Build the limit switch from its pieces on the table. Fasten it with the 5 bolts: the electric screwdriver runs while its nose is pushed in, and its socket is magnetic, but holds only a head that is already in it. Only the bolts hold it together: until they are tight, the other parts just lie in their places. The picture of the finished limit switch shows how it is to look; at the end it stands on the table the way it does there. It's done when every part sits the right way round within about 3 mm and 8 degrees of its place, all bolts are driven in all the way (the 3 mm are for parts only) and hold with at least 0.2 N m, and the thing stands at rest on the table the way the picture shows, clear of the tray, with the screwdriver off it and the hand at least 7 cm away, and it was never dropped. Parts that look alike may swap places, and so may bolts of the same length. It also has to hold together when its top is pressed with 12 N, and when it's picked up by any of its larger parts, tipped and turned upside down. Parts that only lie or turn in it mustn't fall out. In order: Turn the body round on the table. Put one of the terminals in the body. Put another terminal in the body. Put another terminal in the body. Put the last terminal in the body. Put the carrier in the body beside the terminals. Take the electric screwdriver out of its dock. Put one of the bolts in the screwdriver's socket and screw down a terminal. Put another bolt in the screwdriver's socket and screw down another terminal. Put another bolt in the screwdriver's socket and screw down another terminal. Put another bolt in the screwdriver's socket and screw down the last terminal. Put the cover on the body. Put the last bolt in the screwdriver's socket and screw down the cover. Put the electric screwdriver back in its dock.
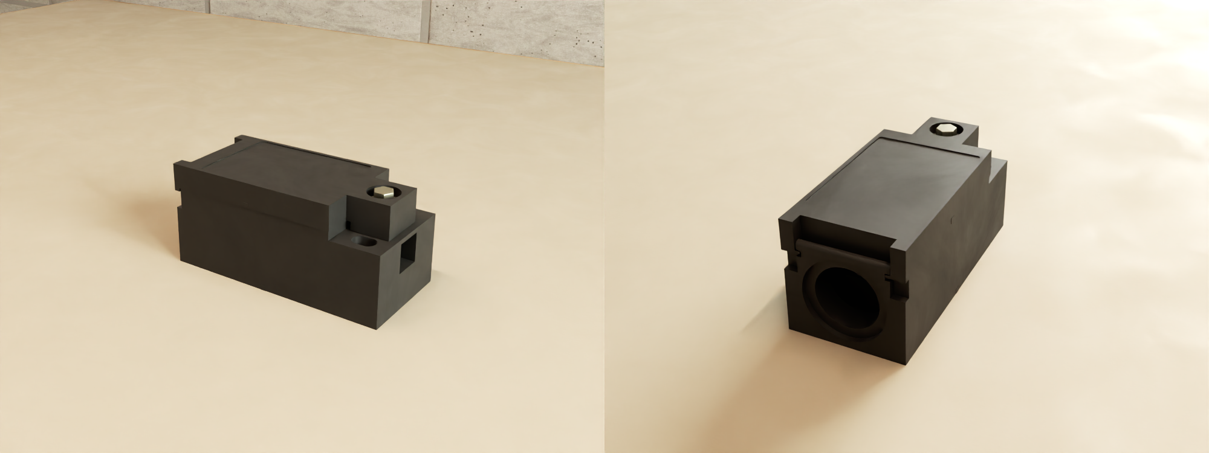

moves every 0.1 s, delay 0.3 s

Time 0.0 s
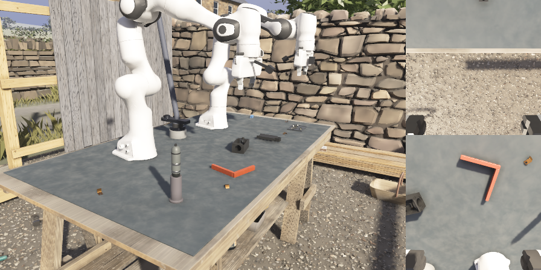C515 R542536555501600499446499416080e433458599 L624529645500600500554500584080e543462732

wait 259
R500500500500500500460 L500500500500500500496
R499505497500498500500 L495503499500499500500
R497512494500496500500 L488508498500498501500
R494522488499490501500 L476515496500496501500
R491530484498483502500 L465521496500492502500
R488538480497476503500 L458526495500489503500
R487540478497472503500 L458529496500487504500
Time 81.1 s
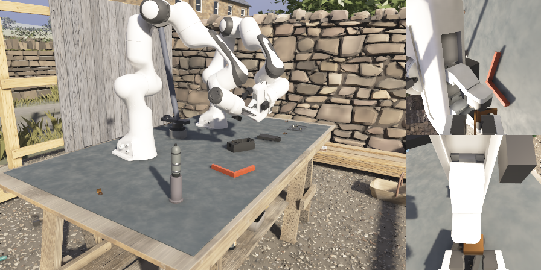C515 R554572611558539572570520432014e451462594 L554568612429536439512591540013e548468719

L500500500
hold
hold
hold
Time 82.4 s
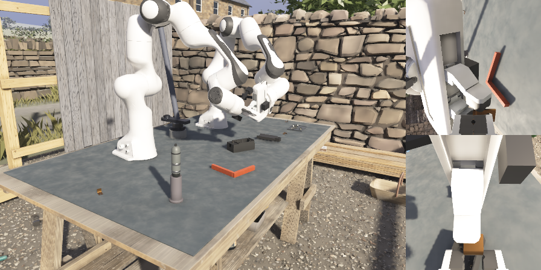C515 R553572611558539572570520432014e451462594 L554568612429536439512591540000e548468719

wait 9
R501501500500500500514
R500501500500500500512
R499500499
R498498497
R495496493
R490495488
R484494482 L501501503500500499500
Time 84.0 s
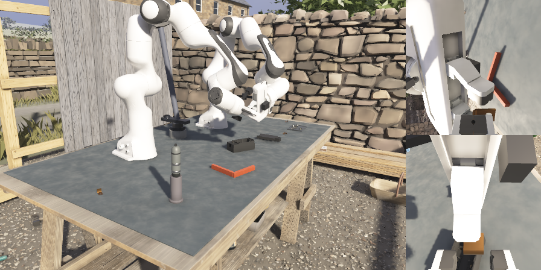C515 R553572611558539572571520432026e451462594 L554568612429536439512591540000e548468719

R477494476 L504502507501500498500
R470494471 L506507511502501494500
R464495467 L507514516503502488500
R461496466 L505520517505502482500
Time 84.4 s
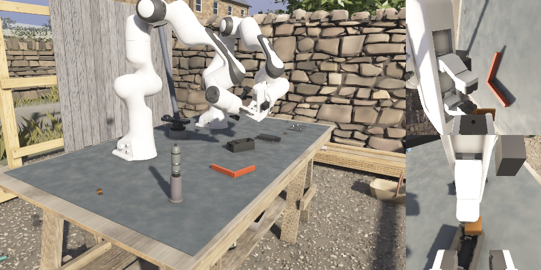C515 R548570605558539572570520432026e445460595 L555568613429537439513591540000e547468720

R460497467 L502526514507503478500
R461500467 L498530510509504475500
R460504466 L496530509510505474500
R459506466500499500514 L496528508510506474500
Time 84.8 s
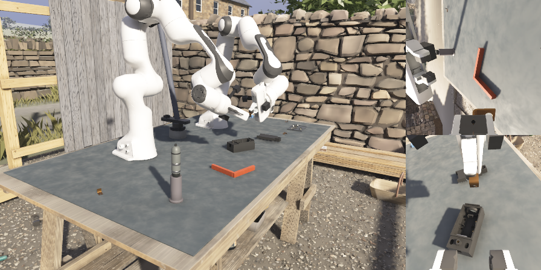C515 R535568593558539571570520432026e438459597 L557573618435549442527586543000e545466721

R457506467 L496529508511507474500
R457506467 L496529507511507474500
R457507468 L496528505512508475500
R458508469501500501500 L497529504511508477500
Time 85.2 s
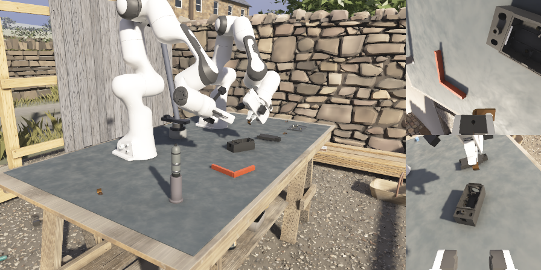C515 R519569579558539571570520432026e433458597 L556585623453576455557565550000e541466719

R459510469501500502500 L496530503510507480500
R458511468500501505500 L496529504508505485500
R457511467500501509500 L497523503505503491500
R457511465500503516500 L499515501502501495500
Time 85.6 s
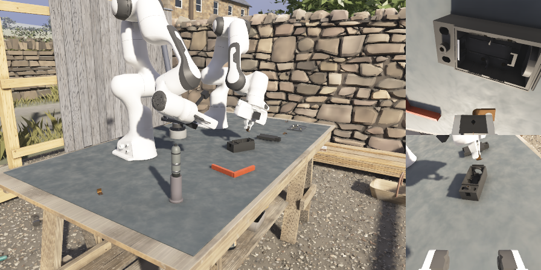C515 R501572566558539571570520432040e431458593 L555597625479594473580532550000e538468713

R457511465500505522500 L499507500
R457512465499508527500
R455513467498510531500
R455514468497512533500
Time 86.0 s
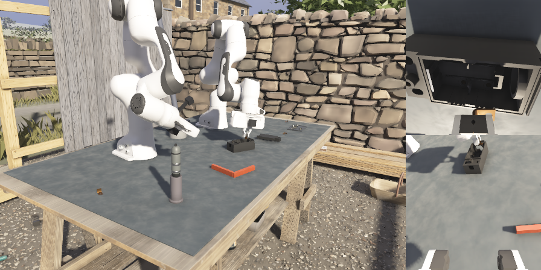C515 R483576553555545570565529430040e430459587 L554606626492598482586516548000e536472706

R456513469495514532500
R457512468494515531500
R458511467493516531500
R458512467492518530500
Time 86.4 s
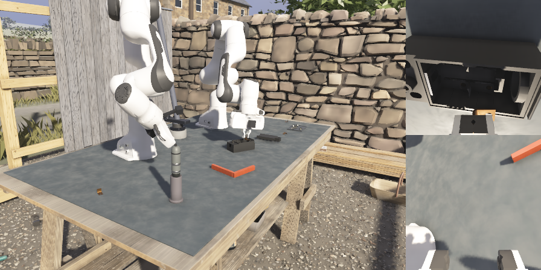C515 R465581539542566562537550422040e427459588 L554607626493598482587515548000e536472705

R457514466490519528500
R456515466488519527500
R456516467487520526500
R457516468486521524500
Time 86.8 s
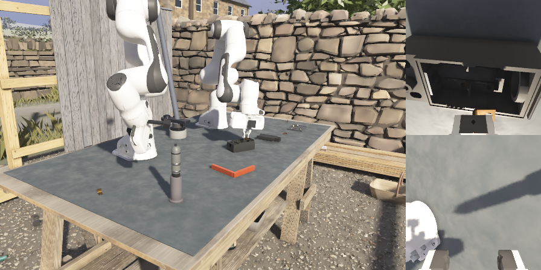C515 R445586524520587545489548413040e426459587 L554607626493598482586515548000e536472705

R456518468486520522500
R457519470486517518500
R459520473488514514500
R466517478491509510500
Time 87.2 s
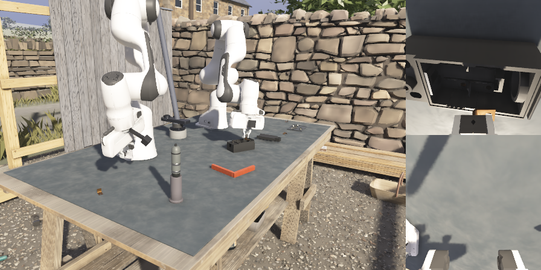C515 R427593511499596526450522416040e426460581 L554607626493598482586515548000e536472705

R476512483495505506500
R487507489497502503500
R495503495
hold
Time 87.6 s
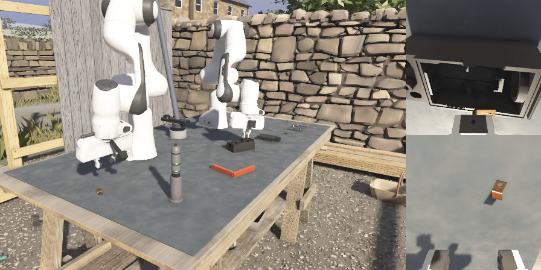C515 R413599502486598515435502424040e427463572 L554607626493598482586515548000e536472705

R500500499
hold
hold
hold
